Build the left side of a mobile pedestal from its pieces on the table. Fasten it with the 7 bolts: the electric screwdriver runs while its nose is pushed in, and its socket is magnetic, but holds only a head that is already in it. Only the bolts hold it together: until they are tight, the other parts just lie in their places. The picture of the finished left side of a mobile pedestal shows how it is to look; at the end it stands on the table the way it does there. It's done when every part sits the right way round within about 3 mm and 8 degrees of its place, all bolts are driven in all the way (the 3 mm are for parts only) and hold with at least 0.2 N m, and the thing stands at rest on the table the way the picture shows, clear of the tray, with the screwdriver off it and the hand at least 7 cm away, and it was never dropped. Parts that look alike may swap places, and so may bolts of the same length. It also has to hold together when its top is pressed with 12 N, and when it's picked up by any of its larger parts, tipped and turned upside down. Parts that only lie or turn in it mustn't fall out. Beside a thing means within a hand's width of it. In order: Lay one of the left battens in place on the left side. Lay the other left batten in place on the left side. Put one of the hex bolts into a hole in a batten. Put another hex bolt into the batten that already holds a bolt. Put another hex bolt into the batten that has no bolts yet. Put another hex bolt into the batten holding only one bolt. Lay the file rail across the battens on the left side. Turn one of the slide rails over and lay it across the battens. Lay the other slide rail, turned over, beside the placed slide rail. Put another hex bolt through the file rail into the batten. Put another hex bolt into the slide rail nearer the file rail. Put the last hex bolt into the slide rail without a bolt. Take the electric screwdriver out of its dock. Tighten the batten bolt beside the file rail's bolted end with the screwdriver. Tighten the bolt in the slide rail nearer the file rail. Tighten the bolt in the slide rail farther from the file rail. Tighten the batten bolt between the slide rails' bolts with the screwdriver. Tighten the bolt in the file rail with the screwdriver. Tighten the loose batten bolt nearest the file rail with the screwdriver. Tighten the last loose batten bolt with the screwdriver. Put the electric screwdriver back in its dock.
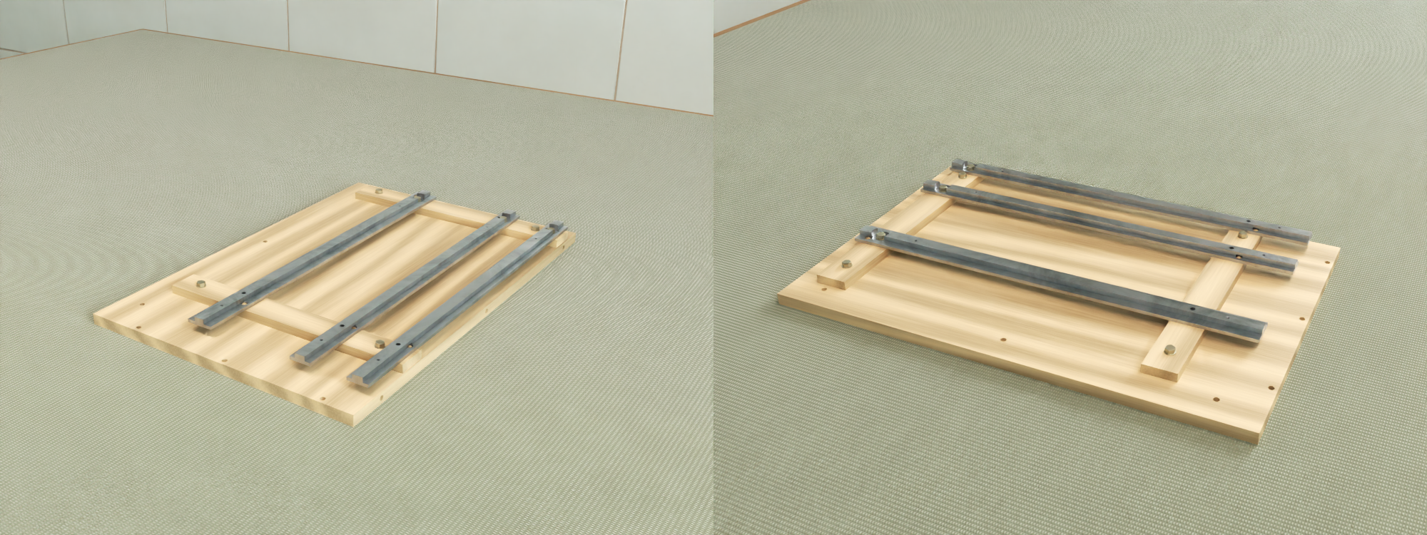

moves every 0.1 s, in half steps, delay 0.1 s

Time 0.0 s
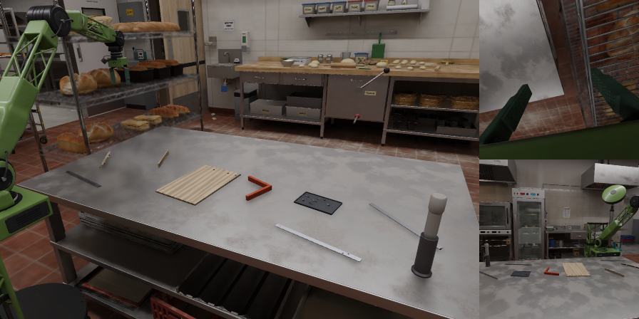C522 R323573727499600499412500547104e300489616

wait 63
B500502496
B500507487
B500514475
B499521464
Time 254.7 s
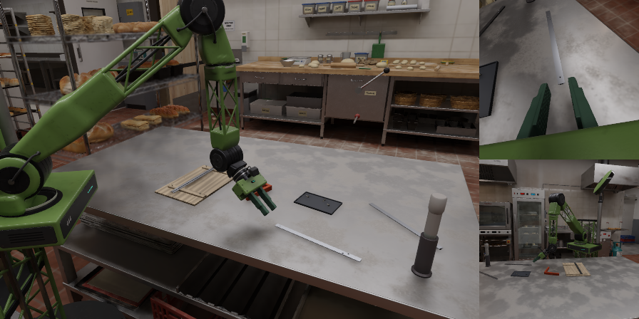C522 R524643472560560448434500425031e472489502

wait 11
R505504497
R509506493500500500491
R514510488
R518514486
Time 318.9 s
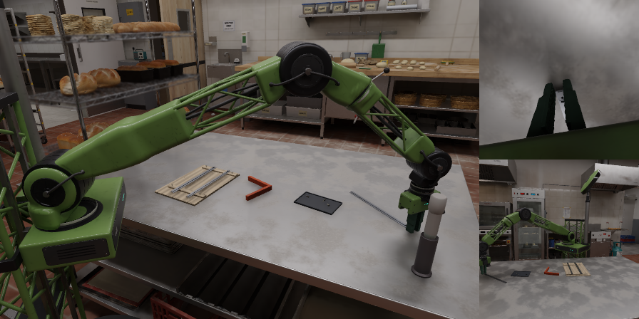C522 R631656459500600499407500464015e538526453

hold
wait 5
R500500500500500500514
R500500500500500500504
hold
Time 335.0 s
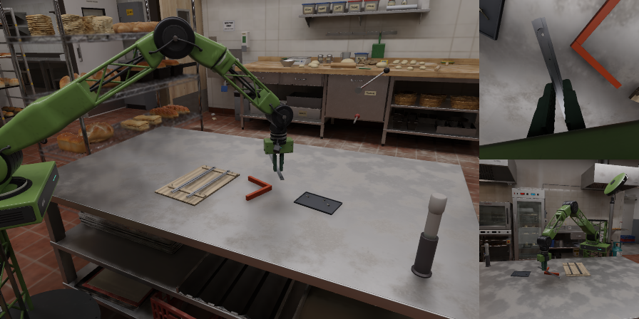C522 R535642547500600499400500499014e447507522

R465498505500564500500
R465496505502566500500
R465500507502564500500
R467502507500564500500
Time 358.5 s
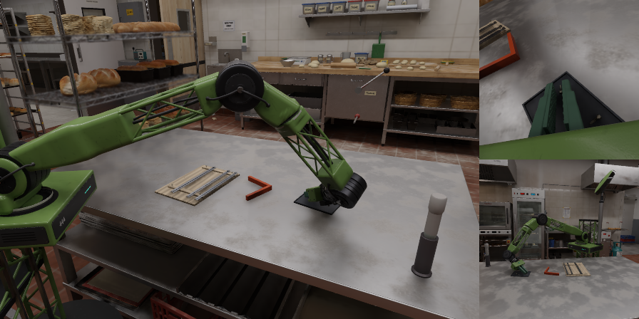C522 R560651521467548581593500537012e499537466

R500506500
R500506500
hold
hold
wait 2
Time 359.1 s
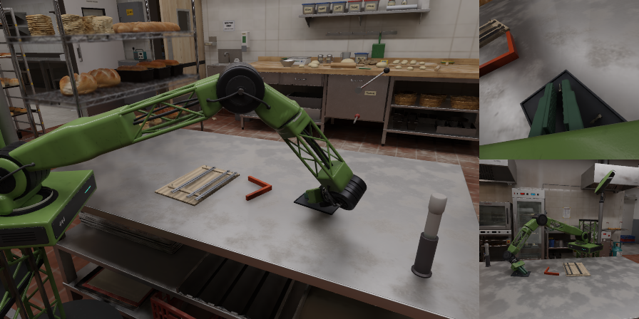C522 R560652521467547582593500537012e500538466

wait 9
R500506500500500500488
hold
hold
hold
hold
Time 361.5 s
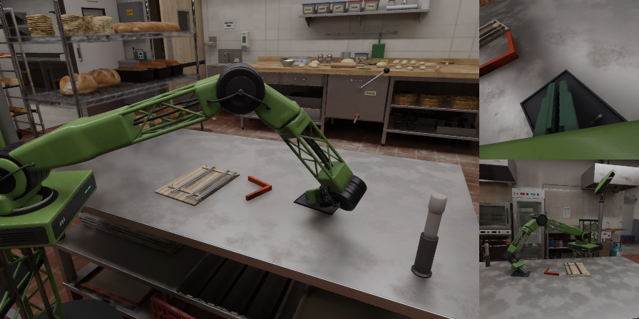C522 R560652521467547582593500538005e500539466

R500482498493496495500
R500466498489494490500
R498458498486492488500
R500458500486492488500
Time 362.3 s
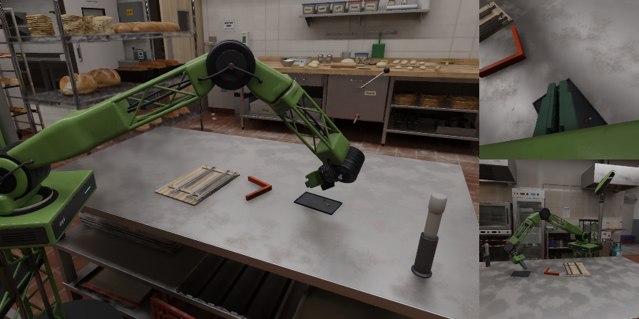C522 R560641520468563571589495545005e494523470

hold
hold
hold
hold
B495503506
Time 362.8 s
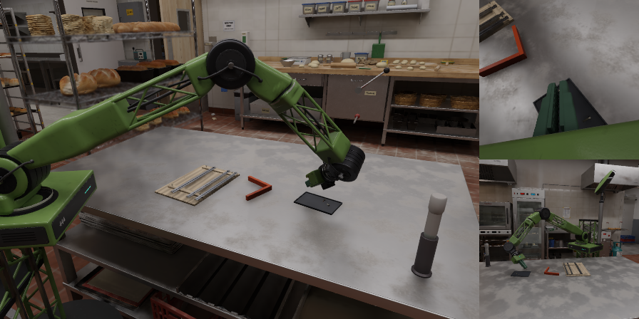C522 R560640520467563570589496545005e494523470

B486509518
B474516533
B464522546
B458529556
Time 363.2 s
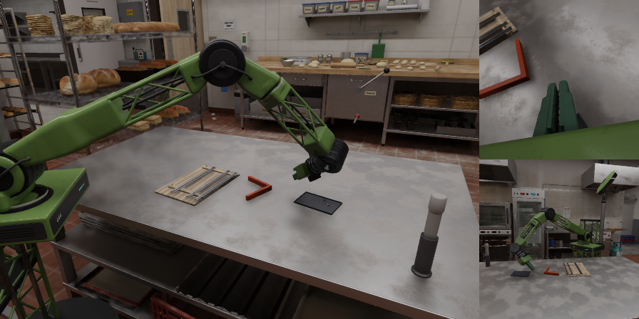C522 R547641541462563568585496552005e487523483

B455535562
B454538565
B456539564
B461538559
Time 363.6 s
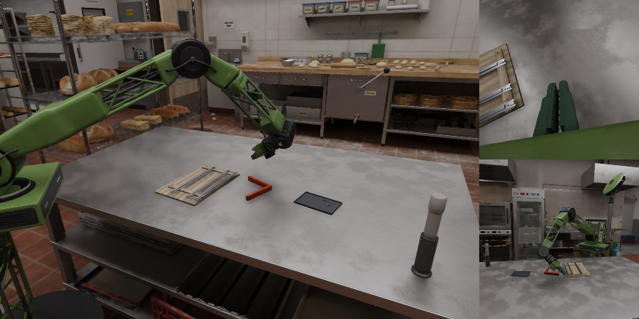C522 R505640596450563559574496567005e458523526

B469535551
B478528540
B486519527
B494508512
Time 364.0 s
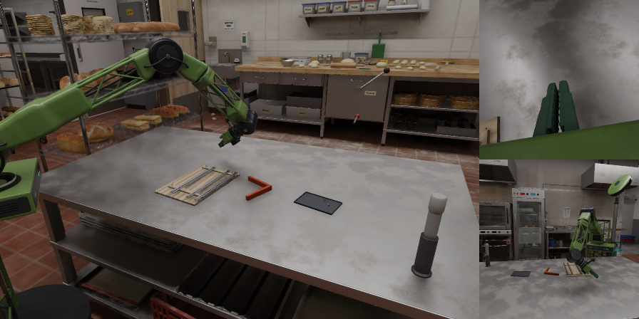C522 R468640635442563551563496577005e429523561

hold
hold
hold
R498500502
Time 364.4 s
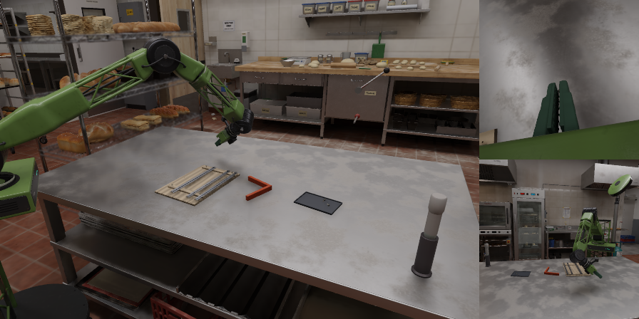C522 R466641637441563551563496578005e425523565

hold
hold
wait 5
R500500498
R499500490497500495500
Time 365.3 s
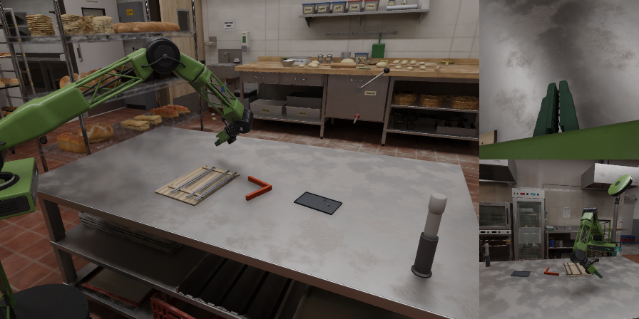C522 R465640638441563551563496578005e425523565

R499500478491500489500
R498500459486498482500
R498500443479498475500
R498498429474498468500
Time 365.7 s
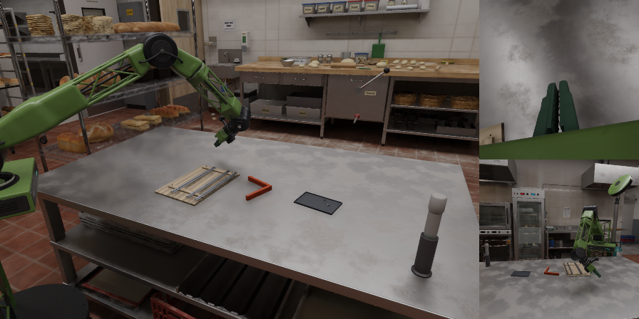C522 R465641632446570547562495578005e423517564

R497496419469496461500
R500498413467496459500
R500494413467496461500
R502492411467496461500
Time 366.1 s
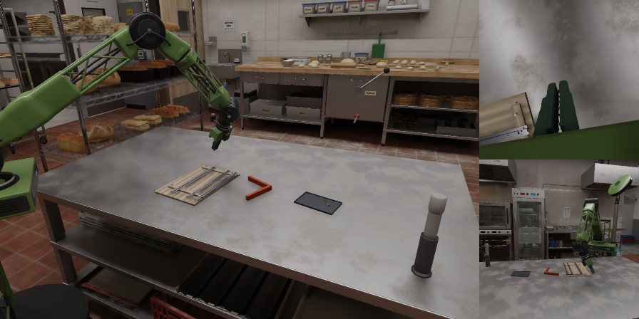C522 R464641615467590529559495580005e414499560

R502492415467496461500
R501490423471498464500
R500492431474498468500
R500500439478498473500
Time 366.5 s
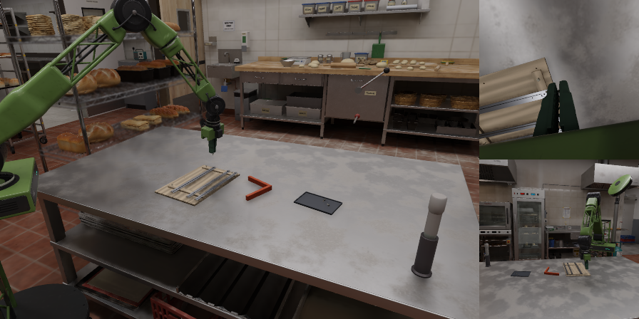C522 R465639596494600507557498582005e404485557

R501514450481498477500
R500522468486498484500
R500524484491498491500
R501522494497500495500
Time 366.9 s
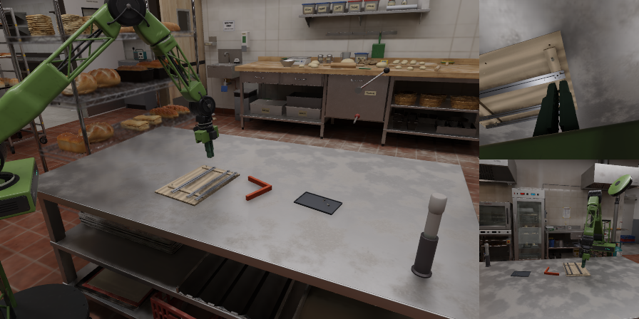C522 R465641585510599494555499584005e401482558

R500516498
R500508500
hold
hold
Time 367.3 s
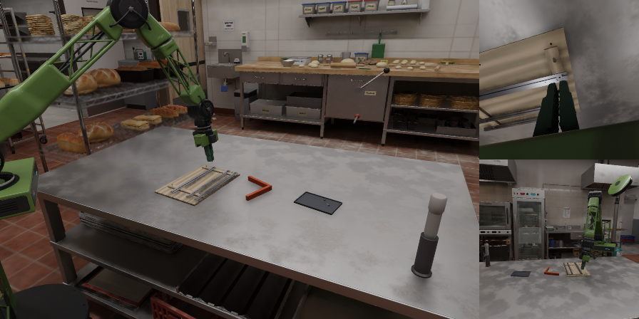C522 R465645584512599492555500584005e402484559

hold
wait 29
R500504500
R500510498498500500500
R500516498496500501500
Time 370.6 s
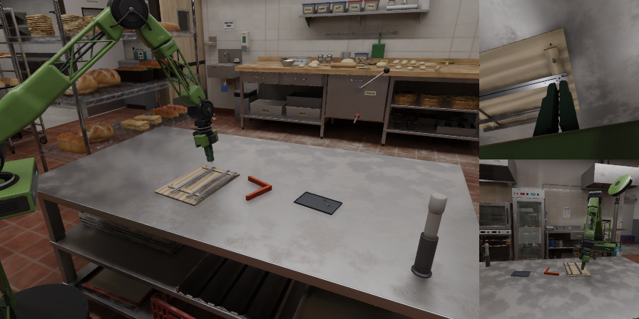C522 R465645584512599492555500584005e402484559

R500522500495500503500
R500522500
R500518500498500502500
R500512498
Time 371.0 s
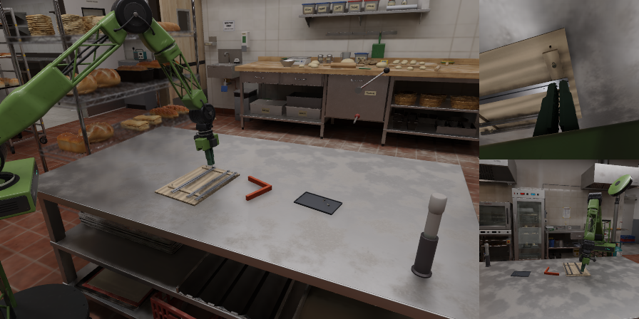C522 R465650584511599490555503584005e404488561

R500508500
R500506498
R502506498
hold
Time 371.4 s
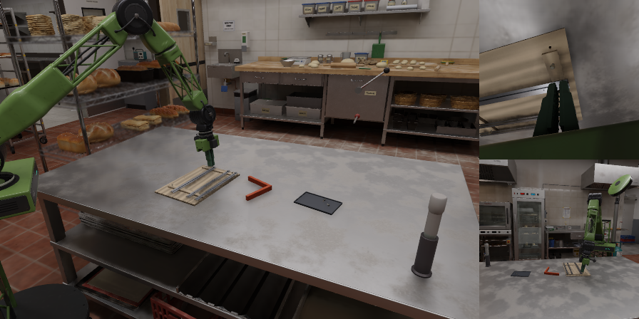C522 R465651584511599489555503584005e405489561

R502504498
R503504496
R502504498499500496500
R502502498495500491500
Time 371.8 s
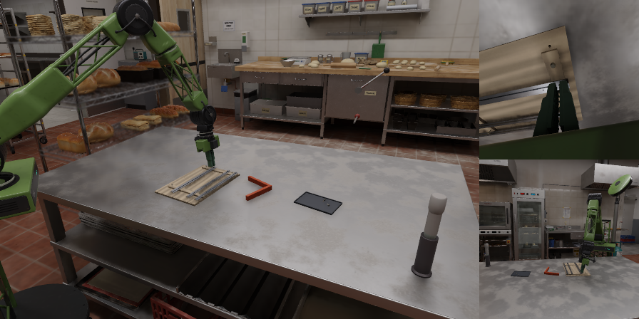C522 R466651584511599489555503584005e405489561

R500502498492500487500
R500504498490500484500
R500502500490500486500
R500502500493500491500
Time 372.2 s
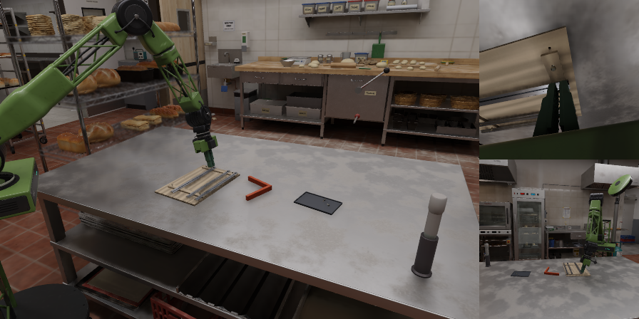C522 R466652584520596483555503583005e403489564

R500502500495500493500
R500502500497500495500
hold
hold
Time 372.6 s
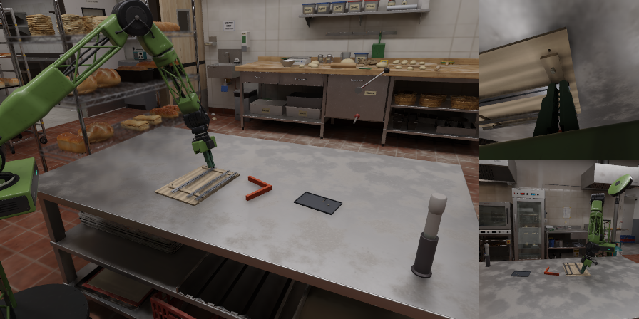C522 R466652584524595480555503583005e402490567

hold
hold
hold
hold
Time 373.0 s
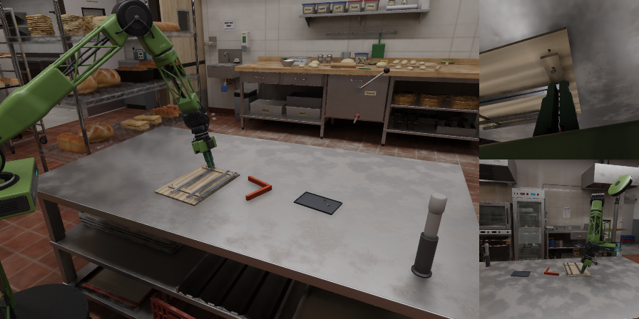C522 R466652584524595480555503583005e402490567

hold
hold
R498502500
R498504502
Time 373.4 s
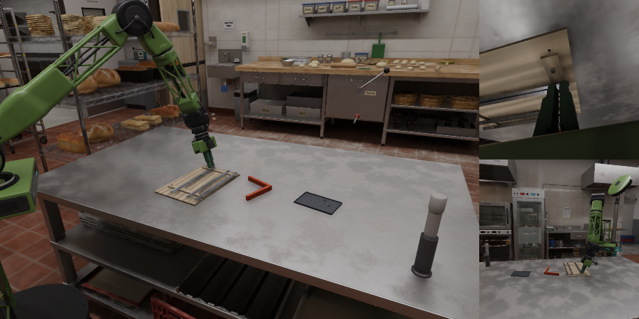C522 R466652584524595480555503583005e402490567

R500506500
R500506500
hold
hold
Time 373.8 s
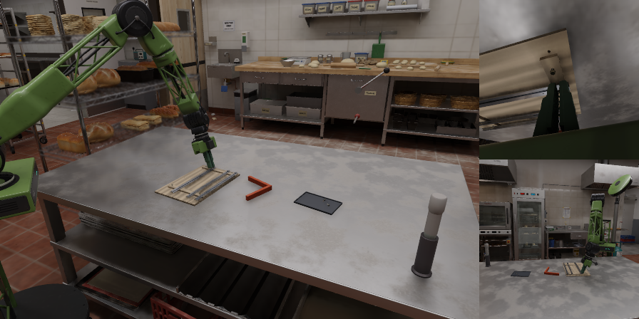C522 R466653584525595480555503583005e403491567

R500506498
hold
R498506500
hold
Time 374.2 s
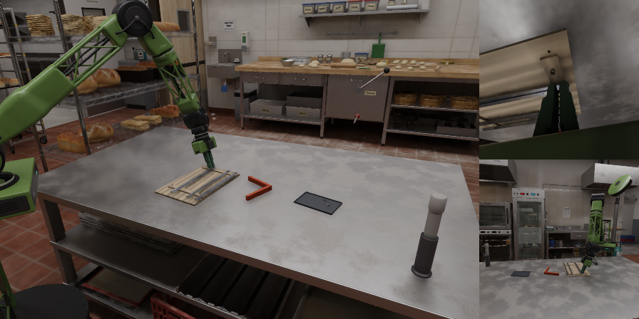C522 R466653584525595480555503583005e403491567

hold
hold
hold
hold
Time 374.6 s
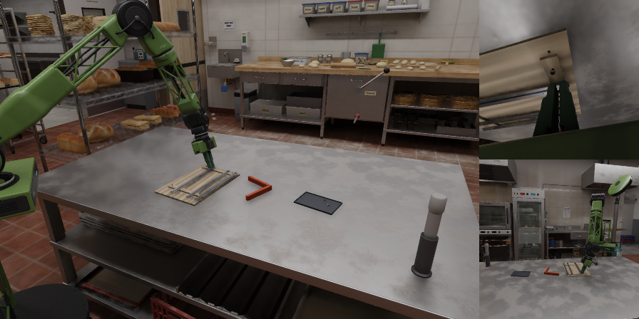C522 R466653584525595480555503583005e403491568

hold
hold
hold
R498504500
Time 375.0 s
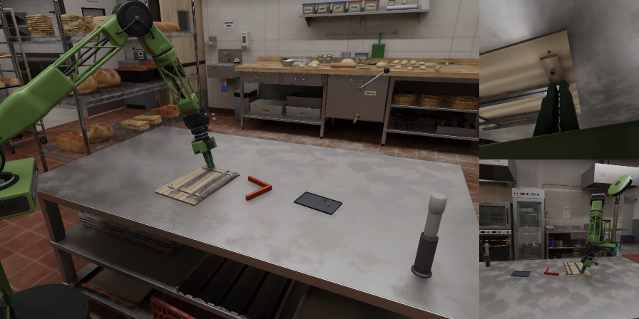C522 R466653584525595480555503583005e403491568

R498502500500500500514
R500502500500500500506
hold
hold
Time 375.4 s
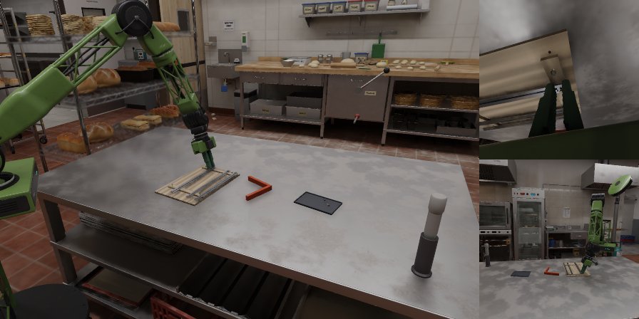C522 R466653584525595480555503583012e402490568

hold
R500500498
R500494498
R502480500
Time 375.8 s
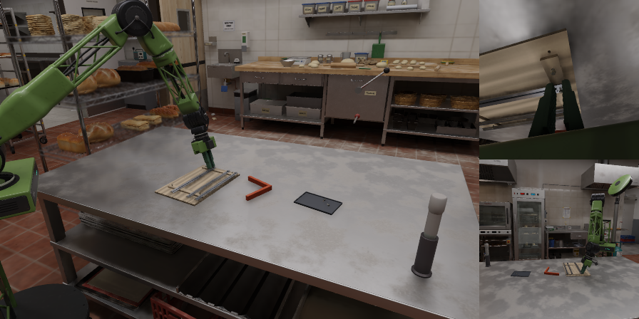C522 R466652584525595480555503583012e402490567

R502462502
R500450500
R500446498
R500454500
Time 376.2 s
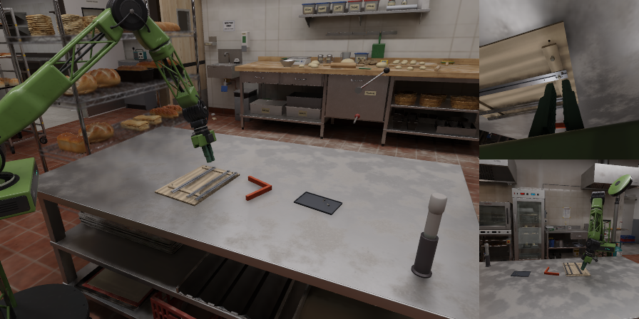C522 R466643584525595480555503583012e399485565

R500468500
R500482500
hold
hold
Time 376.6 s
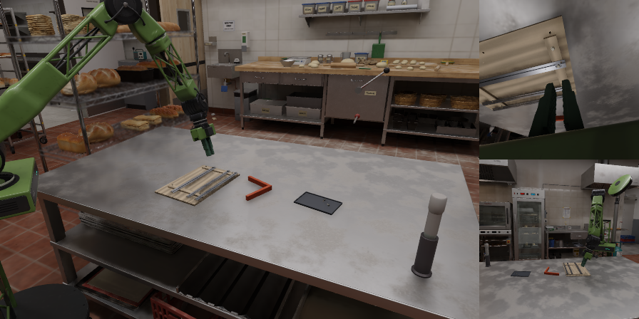C522 R466637584525595480555503583012e396480563

hold
hold
hold
hold
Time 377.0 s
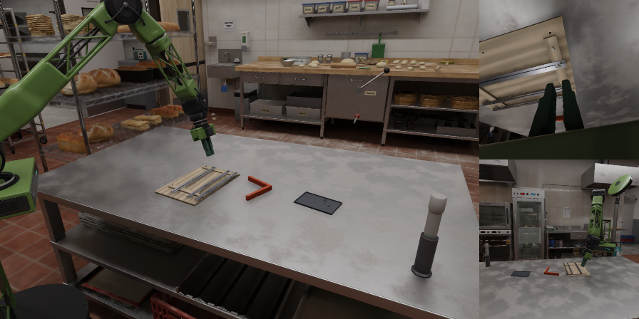C522 R466637584525595480555503583012e396480563

hold
hold
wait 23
B501498501
B505493502
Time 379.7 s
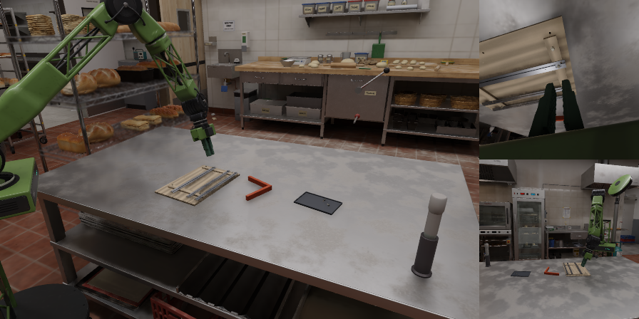C522 R466637584525595480555503583012e396480563

B511486505
B516477508
B520469510
B524463512
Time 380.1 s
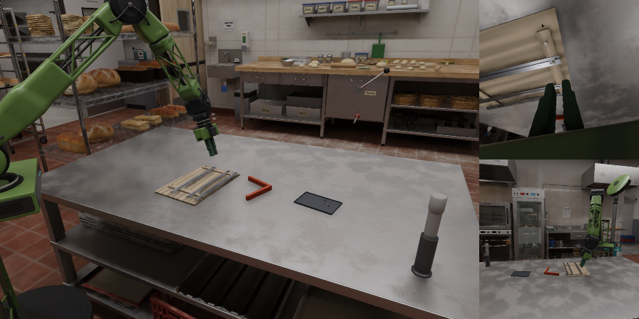C522 R471637583525595480554503584012e401480562

B527458515
B530453517
B533448517
B534445518
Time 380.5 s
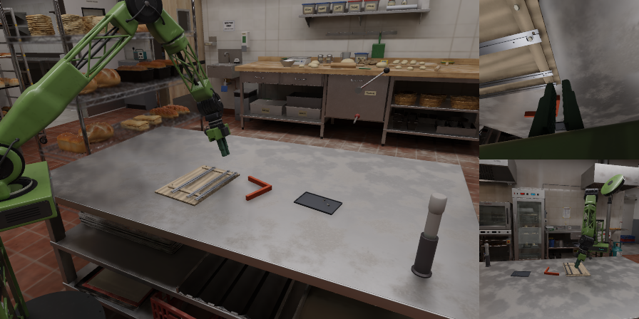C522 R486637582526595481550503586012e417480557

B533443519
B532441519
B532441519
B531443519
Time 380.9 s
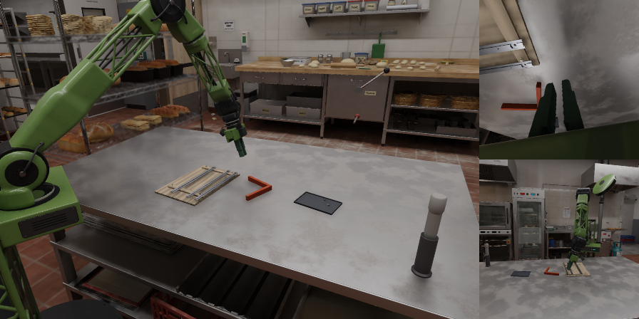C522 R505637579527595483545503589012e438480550

B528446518
B524449516
B521454514
B519460513
